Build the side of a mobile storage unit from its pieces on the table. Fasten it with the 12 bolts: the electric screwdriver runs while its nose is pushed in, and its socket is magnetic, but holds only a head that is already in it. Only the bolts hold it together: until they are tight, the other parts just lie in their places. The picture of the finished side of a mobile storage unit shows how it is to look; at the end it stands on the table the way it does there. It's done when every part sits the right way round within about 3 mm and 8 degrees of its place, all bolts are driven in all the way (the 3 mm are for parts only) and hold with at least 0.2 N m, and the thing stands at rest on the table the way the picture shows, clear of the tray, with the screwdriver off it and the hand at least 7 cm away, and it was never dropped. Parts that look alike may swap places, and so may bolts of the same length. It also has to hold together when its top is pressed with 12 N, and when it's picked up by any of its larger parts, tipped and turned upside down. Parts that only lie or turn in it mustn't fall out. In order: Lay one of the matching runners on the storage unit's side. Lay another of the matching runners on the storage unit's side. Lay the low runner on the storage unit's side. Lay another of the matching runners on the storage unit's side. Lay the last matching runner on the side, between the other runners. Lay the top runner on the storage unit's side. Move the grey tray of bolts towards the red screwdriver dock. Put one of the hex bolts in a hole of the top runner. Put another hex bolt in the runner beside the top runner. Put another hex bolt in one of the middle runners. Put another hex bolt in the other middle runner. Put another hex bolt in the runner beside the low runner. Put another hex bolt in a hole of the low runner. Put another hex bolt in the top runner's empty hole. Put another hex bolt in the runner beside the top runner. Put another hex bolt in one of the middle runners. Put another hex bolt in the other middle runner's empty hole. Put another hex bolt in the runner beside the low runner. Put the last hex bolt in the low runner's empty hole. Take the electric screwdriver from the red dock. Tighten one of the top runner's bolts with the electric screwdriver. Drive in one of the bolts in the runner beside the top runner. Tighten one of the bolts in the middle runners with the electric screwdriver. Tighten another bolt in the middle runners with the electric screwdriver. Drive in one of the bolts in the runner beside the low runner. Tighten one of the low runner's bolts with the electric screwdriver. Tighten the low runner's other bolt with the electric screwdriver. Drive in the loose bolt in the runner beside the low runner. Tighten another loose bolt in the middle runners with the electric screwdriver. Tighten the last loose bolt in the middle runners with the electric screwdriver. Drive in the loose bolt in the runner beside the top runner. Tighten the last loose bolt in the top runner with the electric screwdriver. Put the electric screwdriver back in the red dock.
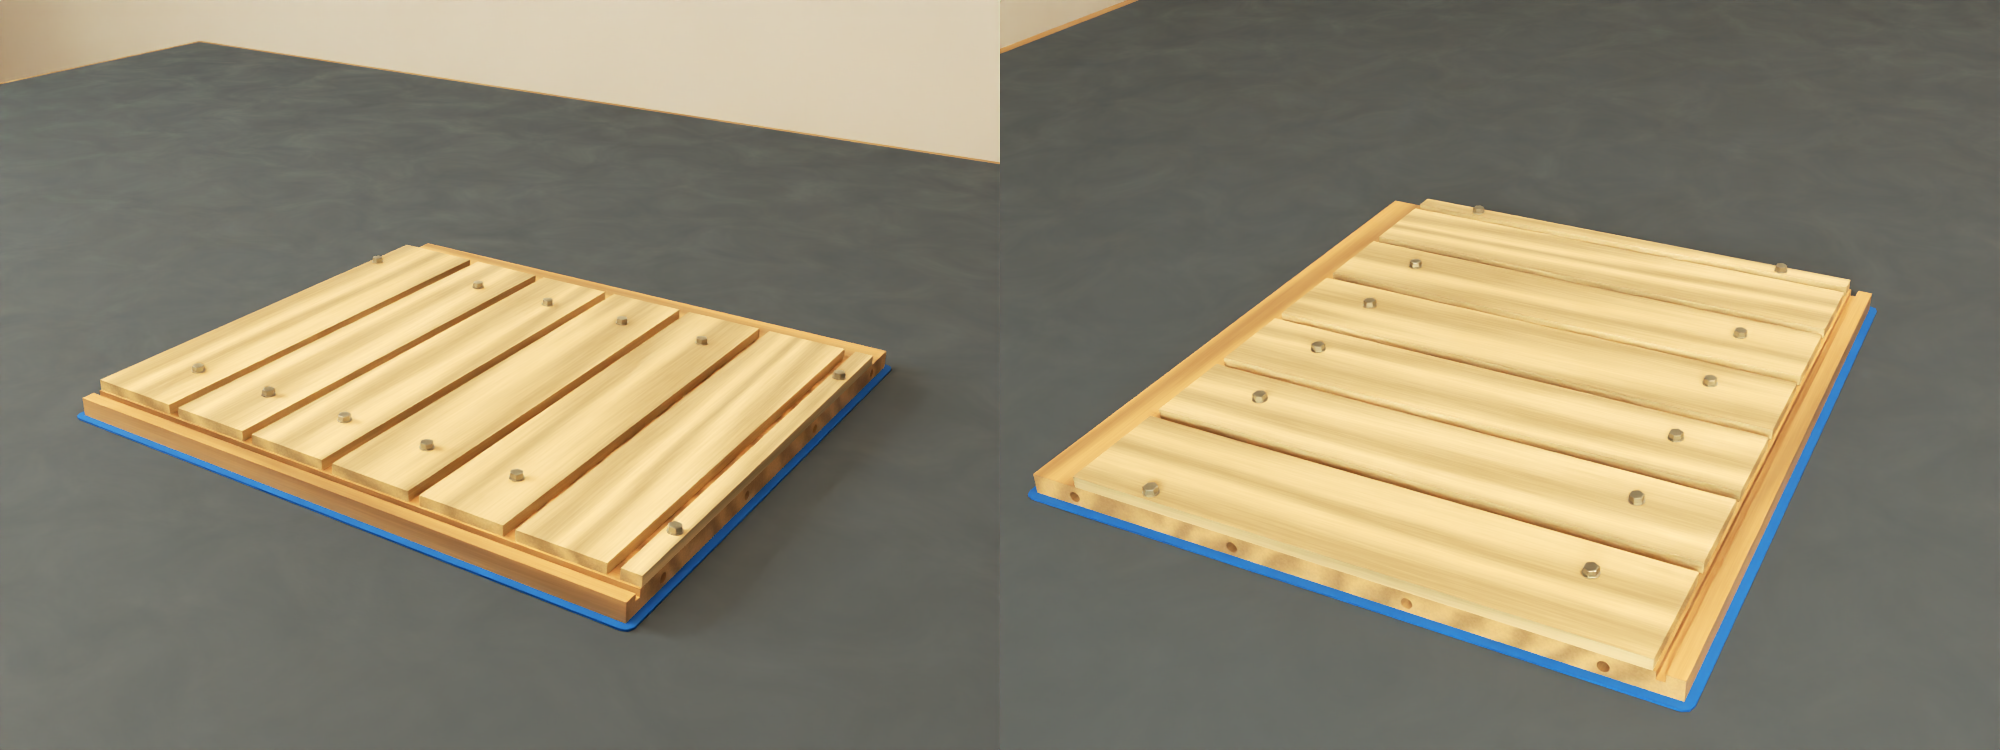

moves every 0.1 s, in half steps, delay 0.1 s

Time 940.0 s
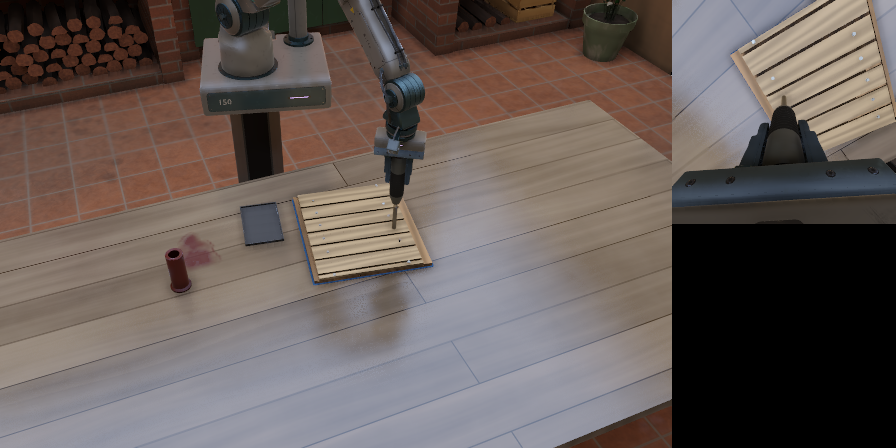C541 R533730554500600499402500519034e490616606

R501470488
R504472476
R507484459
R508494450
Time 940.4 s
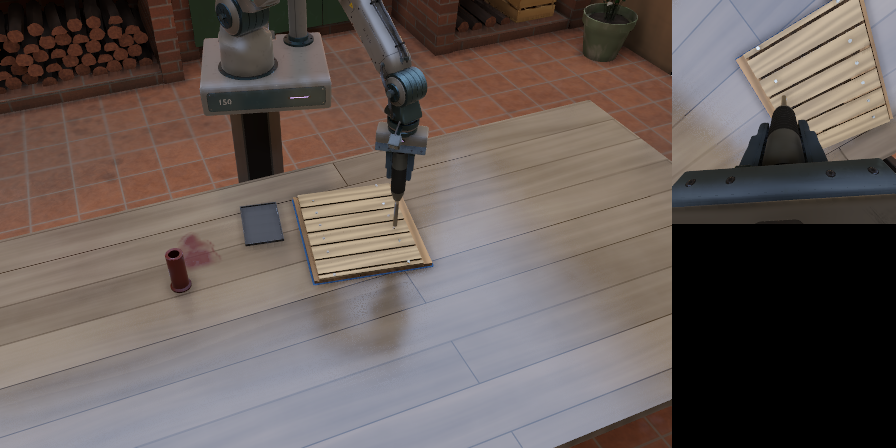C541 R534725548499600499402500519034e489617605

R508502457
R509504472
R506504487
R502504494
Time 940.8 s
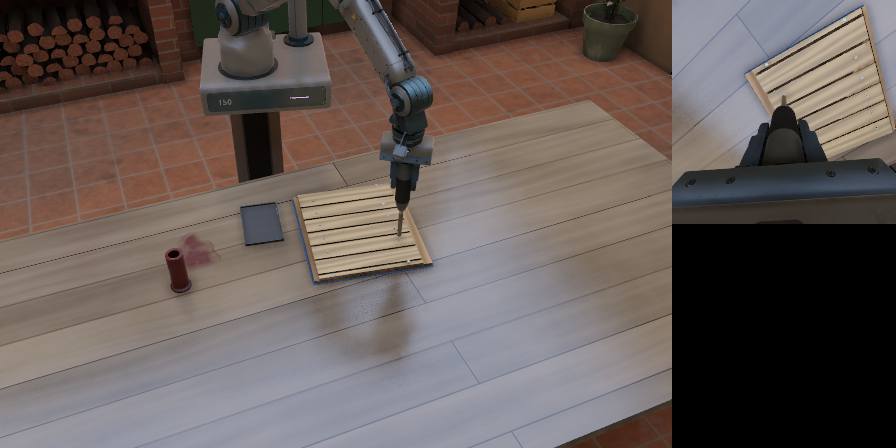C541 R536727542499600499402500519034e491622601

R498504499
R497504500
R499504502
R499506502
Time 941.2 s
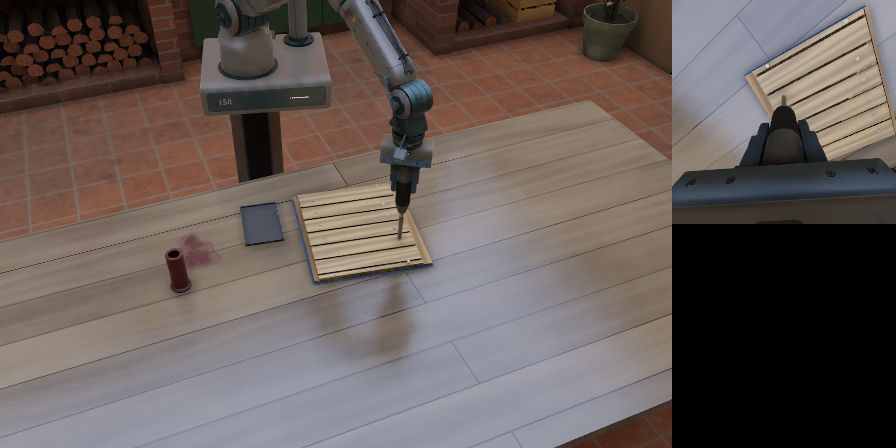C541 R536728542500600499402500519034e491623600

R499506502
R499506502
R497506500
R497506500
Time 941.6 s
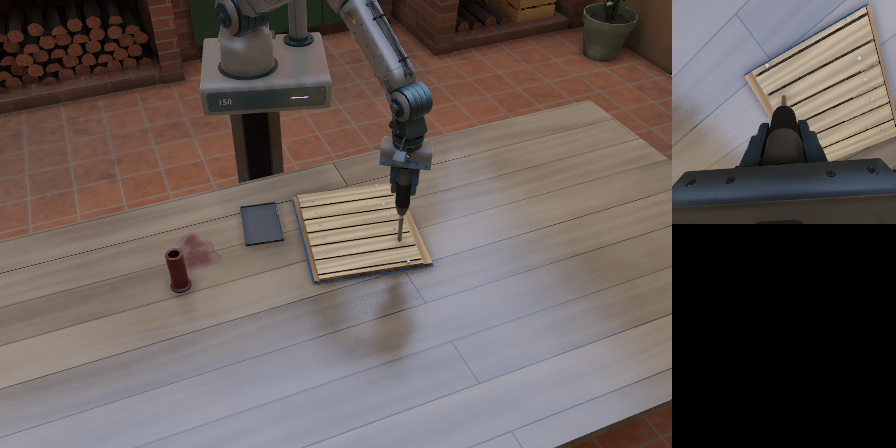C541 R536729542500600499402500519034e491623600

R497510500
R498512499
R500512500
R499512502
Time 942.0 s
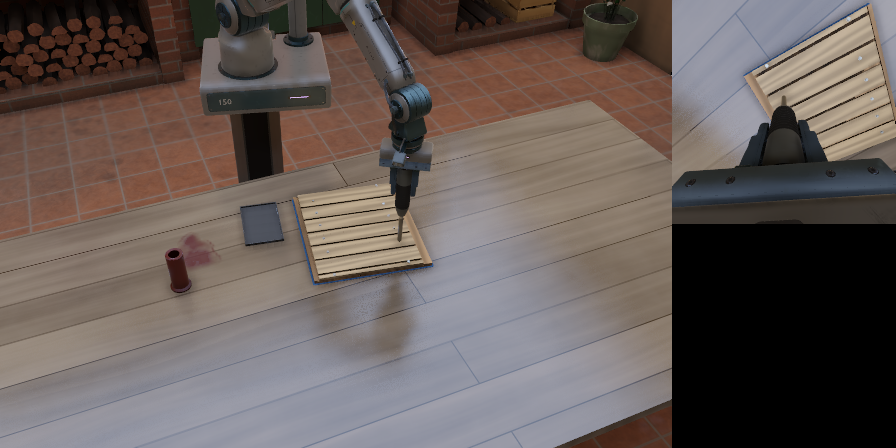C541 R536730542500600499402500519034e491624600

hold
hold
hold
hold
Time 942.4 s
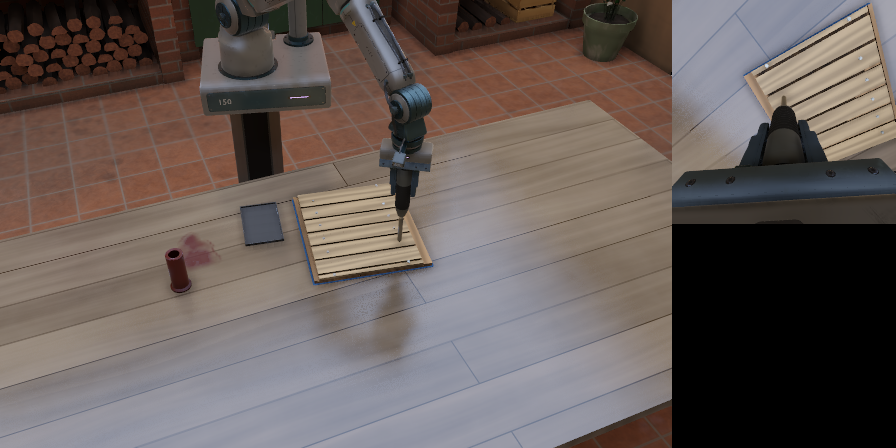C541 R536730542500600499402500519034e491624600

hold
hold
hold
R500510500
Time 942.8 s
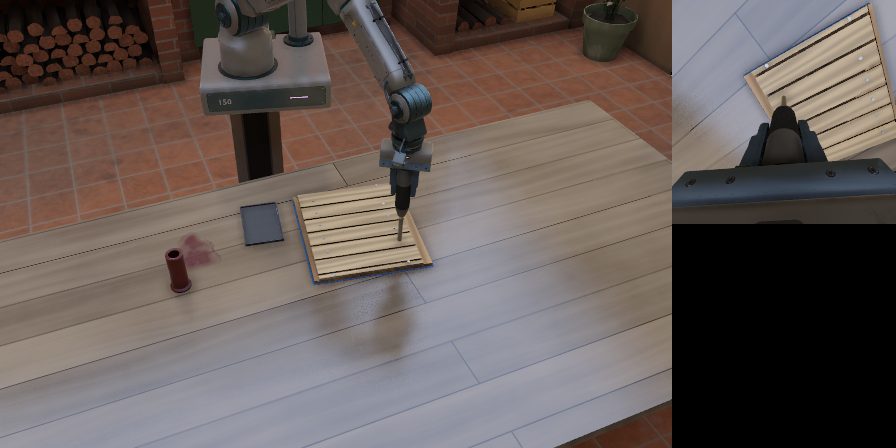C541 R536730542500600499402500519034e491624600

R500512500
R500514500
hold
R500514500
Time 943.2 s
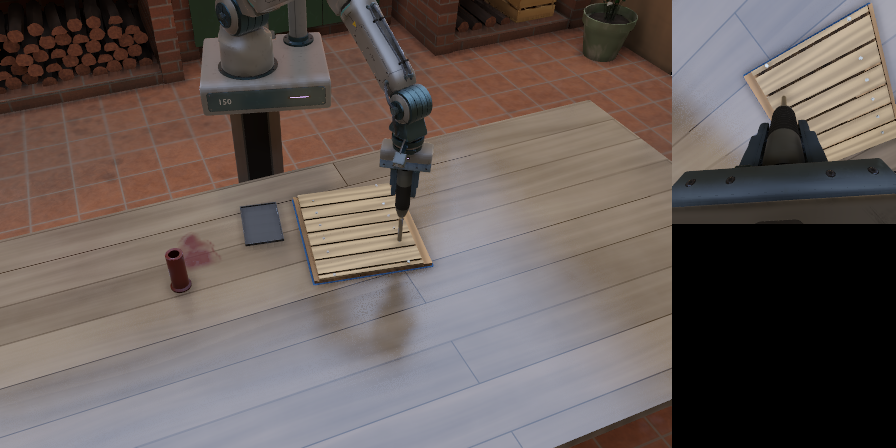C541 R536731542500600499402500519034e491624600

hold
R499516502
hold
R499518502
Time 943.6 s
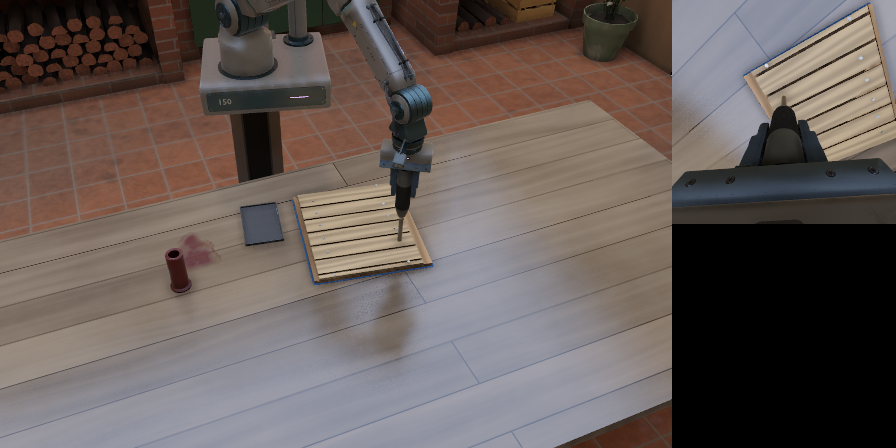C541 R536731542500600499402500519034e491624600

hold
hold
R499518502
hold
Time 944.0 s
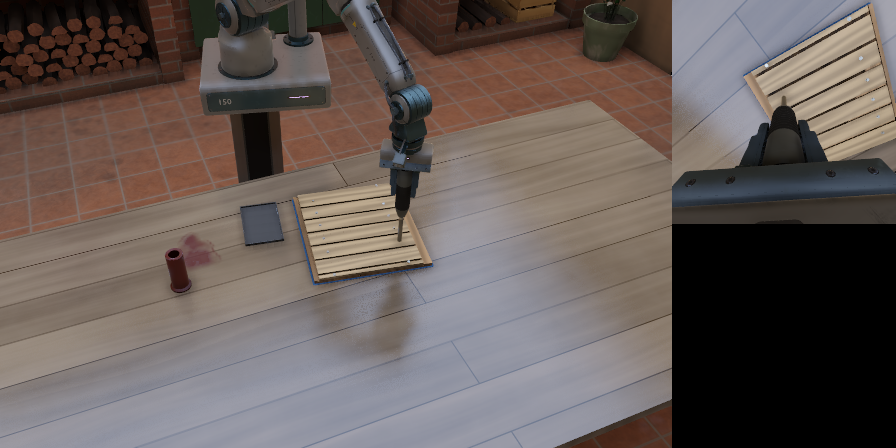C541 R536731542500600499402500519034e491624600

hold
R500518503
R500520503
hold
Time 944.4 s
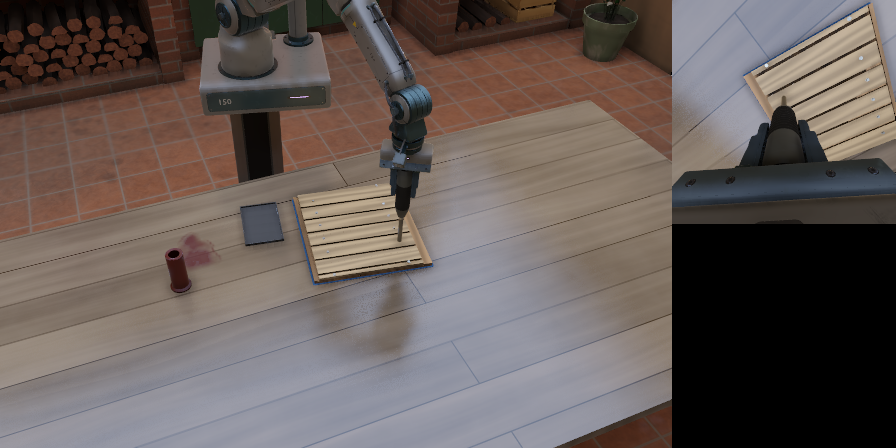C541 R536731542500600498402500519034e492624600

R500520500
hold
R499520502
hold
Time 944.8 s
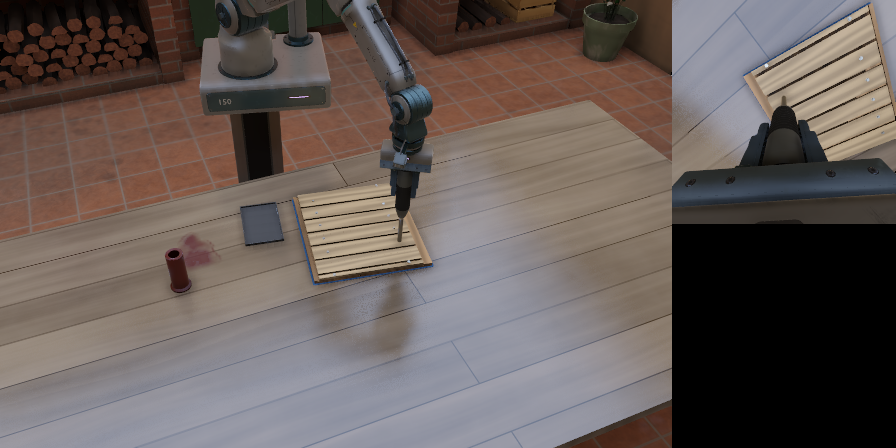C541 R536731542500600498402500519034e492625600

R499520502
hold
hold
hold
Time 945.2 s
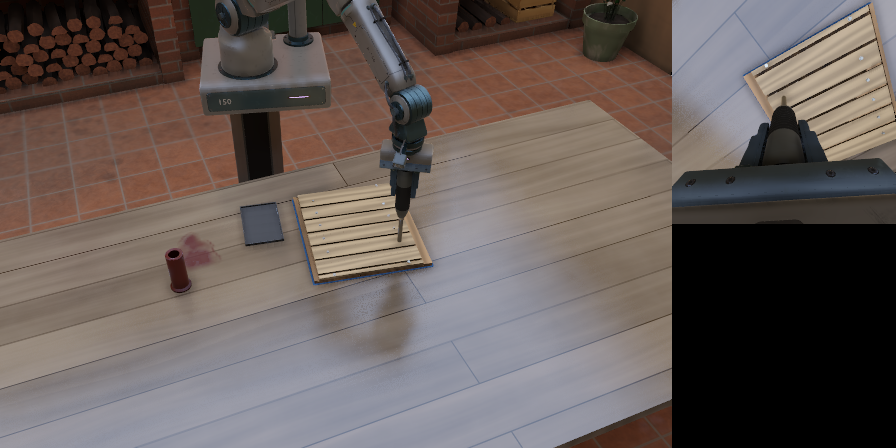C541 R536731542500600498402500519034e492625600

hold
hold
hold
hold
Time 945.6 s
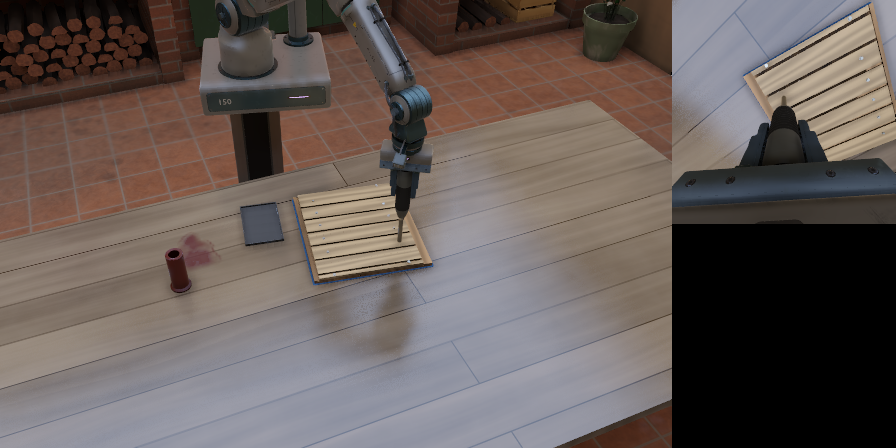C541 R536731542500600498402500519034e492625600

hold
hold
hold
hold
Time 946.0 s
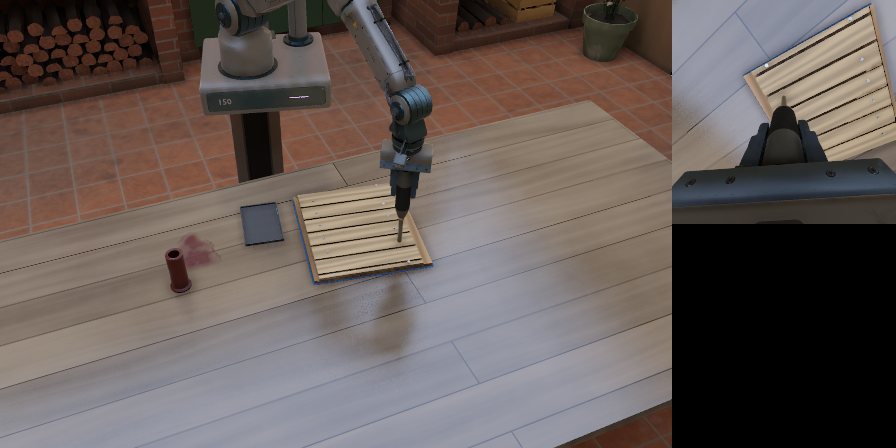C541 R536731542500600498402500519034e492625600

hold
hold
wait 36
R499512502
R498506503
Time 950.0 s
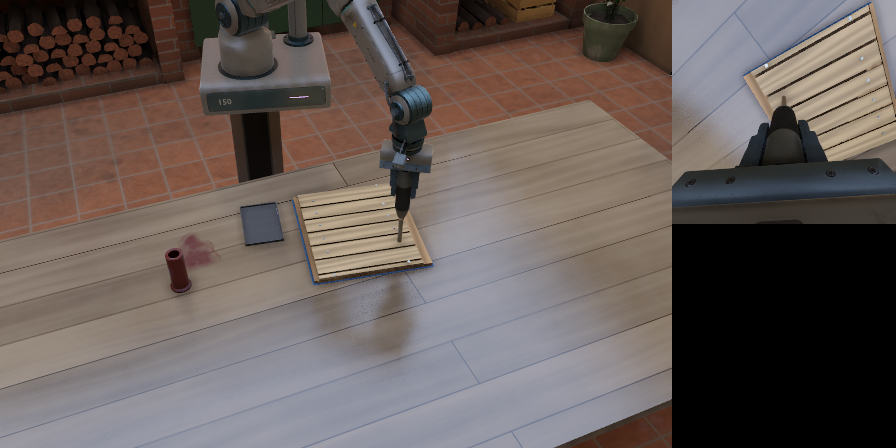C541 R536731542500600498402500519034e492625600

R499492502
R497478500
R501476488
R507472473
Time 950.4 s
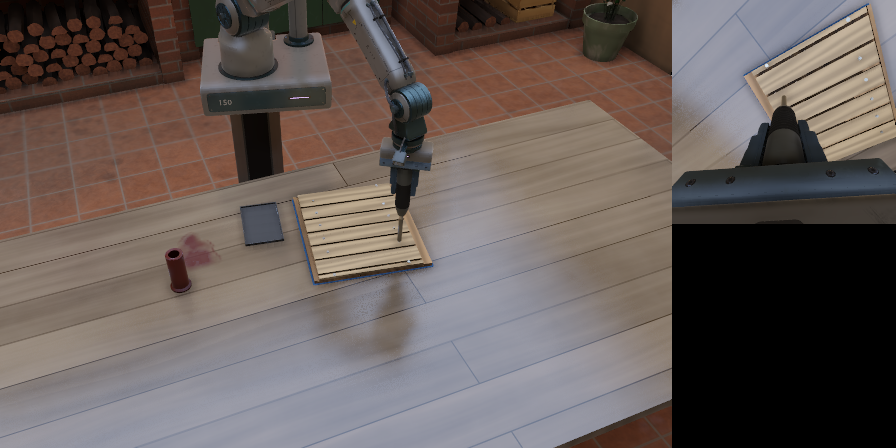C541 R536728541500600499402500519034e491623600

R513484450
R517494434
R515498433
R511500442
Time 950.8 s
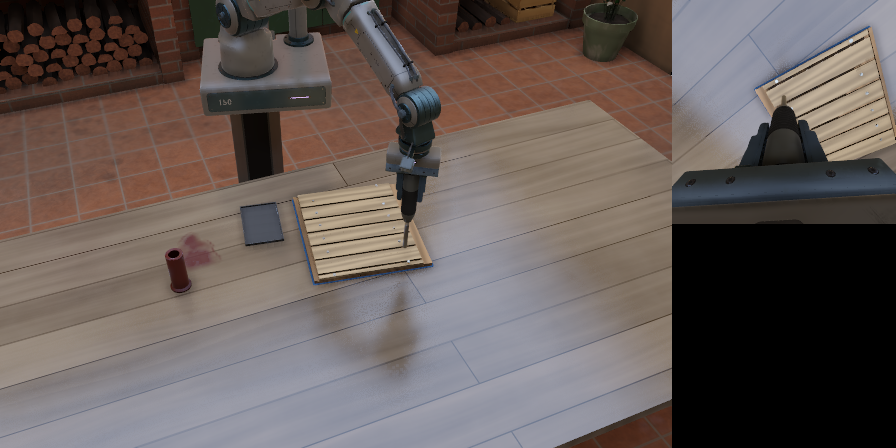C541 R539726528499600499402499519034e492634594

R507502461
R503504482
R501504496
R500504500
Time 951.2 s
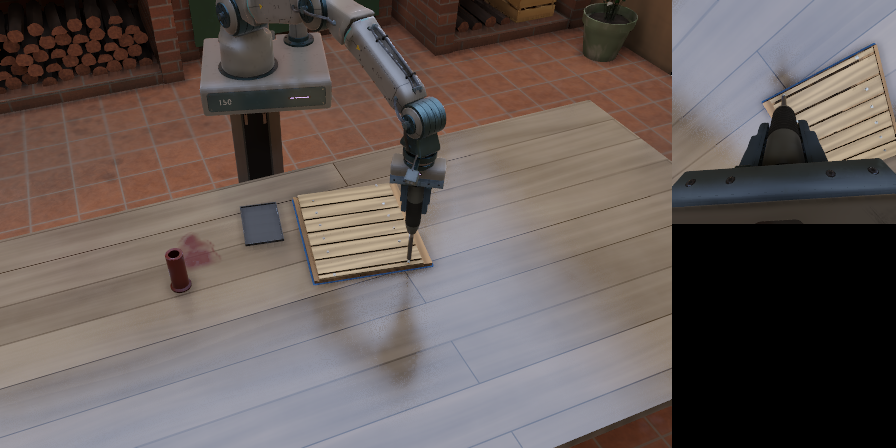C541 R540727523499600499402500519034e492640591

R500504500
R497506500
R496506502
R499504502
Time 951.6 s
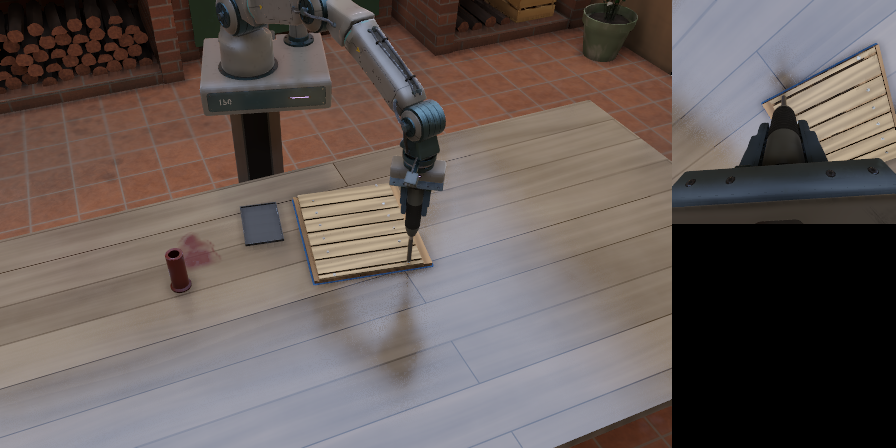C541 R540729523500600499402500519034e492641590

R499508502
R497512500
R497512500
R497514500
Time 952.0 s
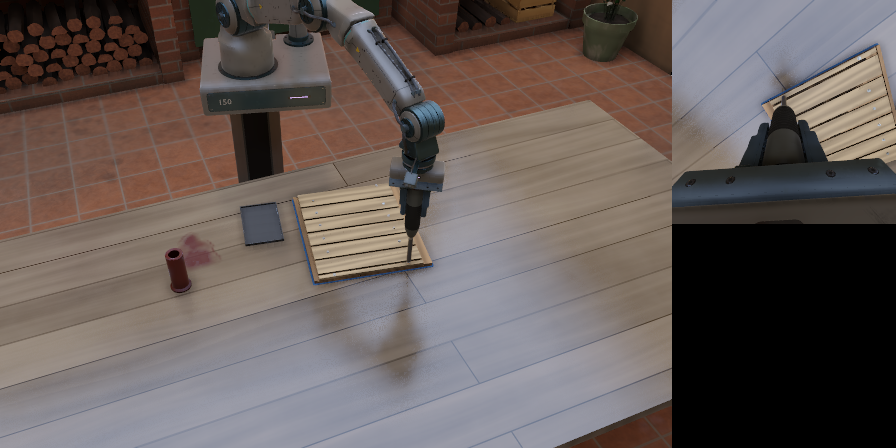C541 R540729523500600498402500519034e492641590

R499514502
R499514502
hold
hold
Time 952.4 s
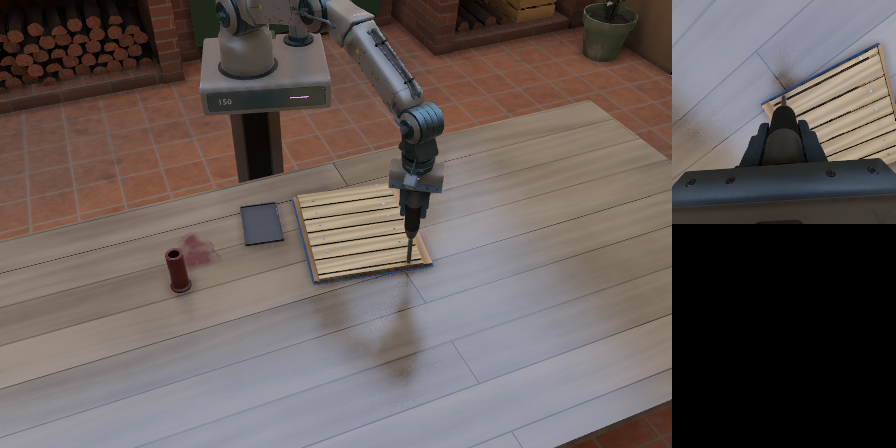C541 R540730523500600498402500519034e492641590

hold
hold
hold
hold
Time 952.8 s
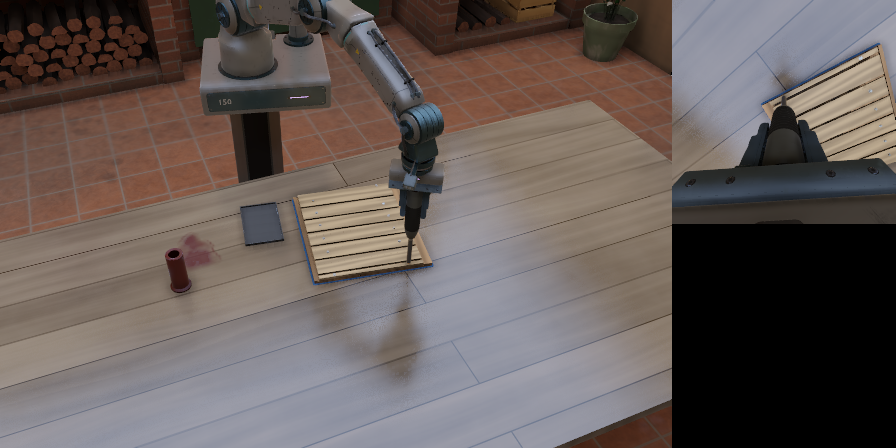C541 R540730523500600498402500519034e492641590

R499510502
hold
hold
hold
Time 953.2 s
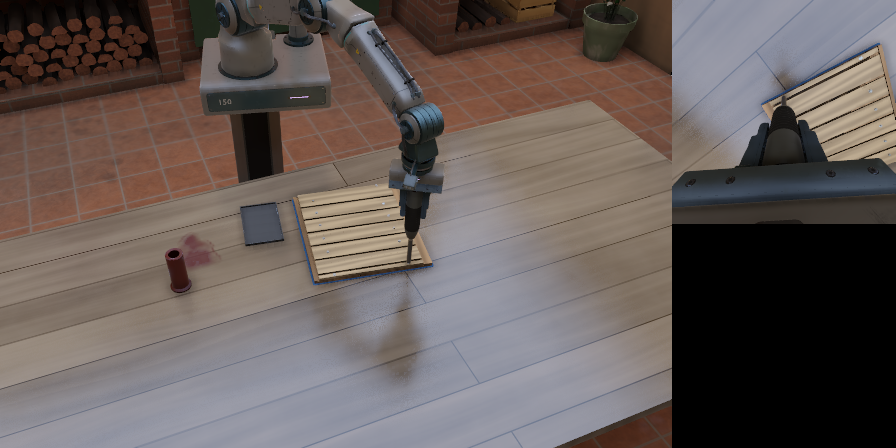C541 R540731523500600498402500519034e492641590

hold
hold
hold
hold
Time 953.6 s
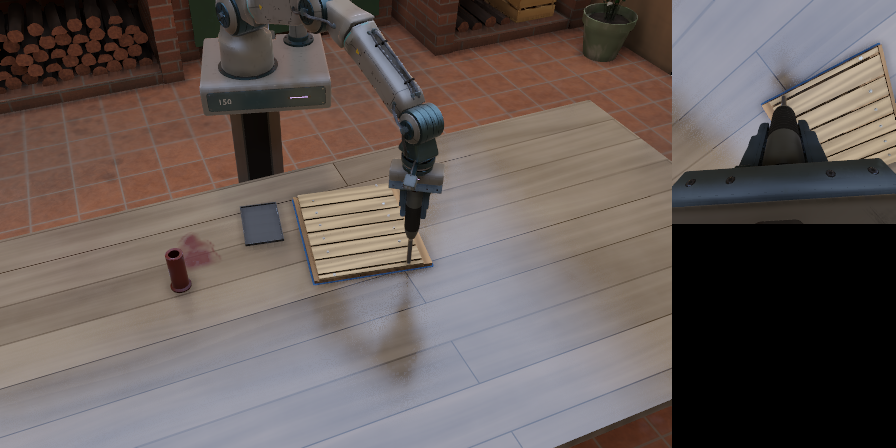C541 R540731523500600498402500519034e492641590

hold
hold
hold
hold
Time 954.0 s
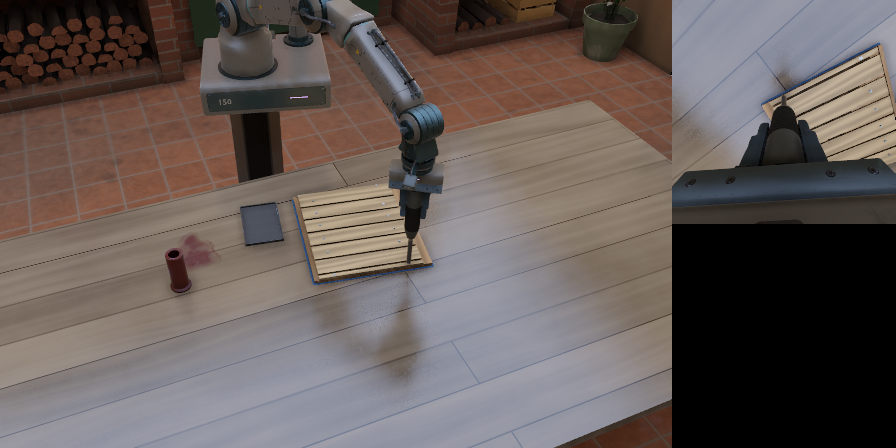C541 R540731523500600498402500519034e492641590

hold
hold
hold
hold
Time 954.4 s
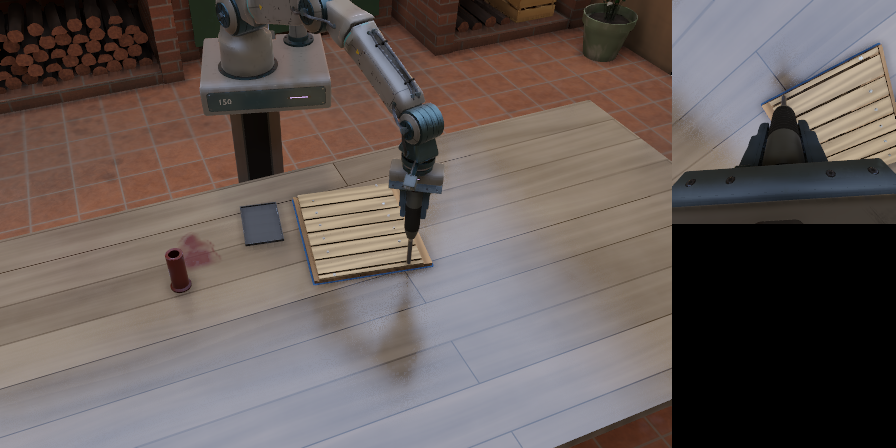C541 R540731523500600498402500519034e492641590

hold
hold
R497510500
R497512500
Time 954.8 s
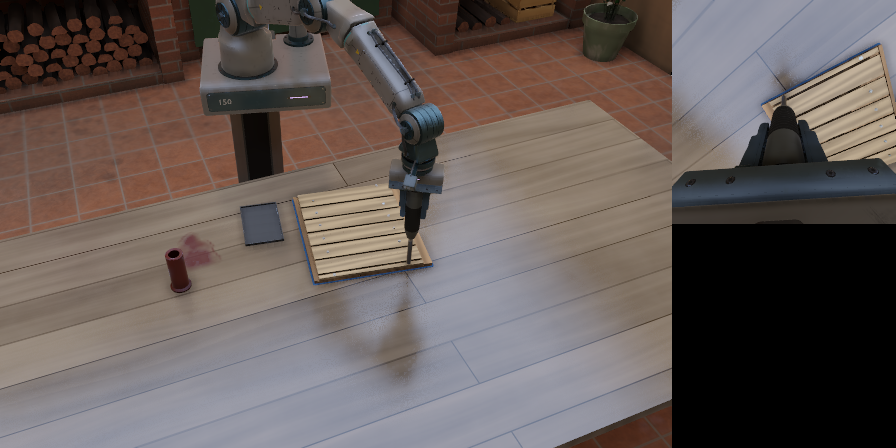C541 R540731523500600498402500519034e492642590

hold
R500512500
R498512499
hold
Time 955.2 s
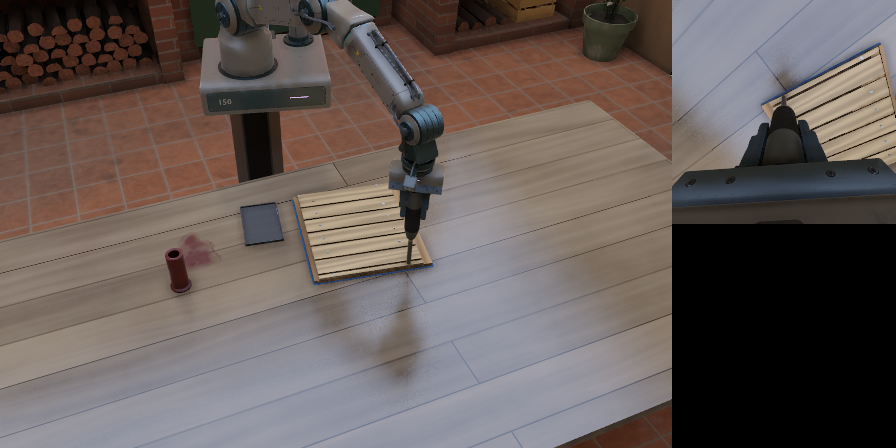C541 R540731523500600499402500519034e492642590

R497514500
hold
R500514500
hold
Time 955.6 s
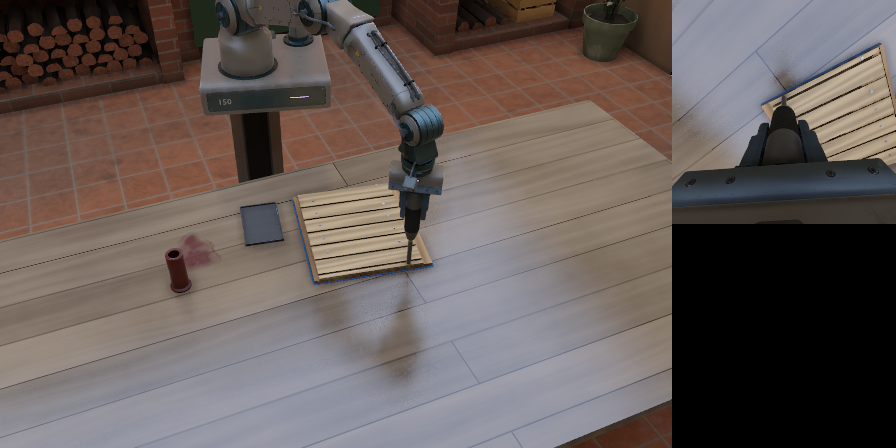C541 R540731523500600499402500519034e492643590

hold
R497516500
hold
hold
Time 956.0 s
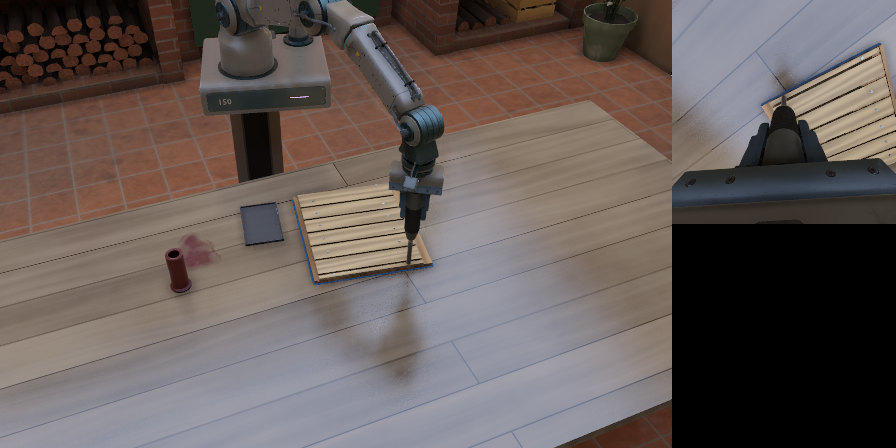C541 R540731523500600499402500519034e492643590

hold
hold
R500516500
hold
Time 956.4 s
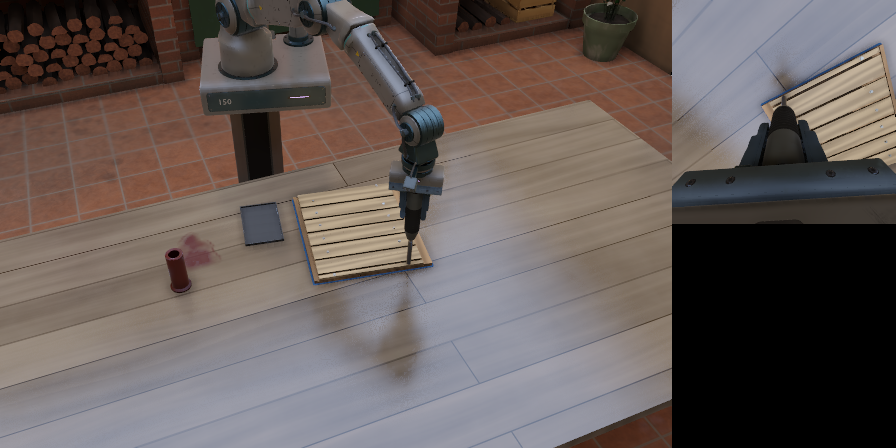C541 R540731523500600499402500519034e493643590

hold
R499516502
hold
hold
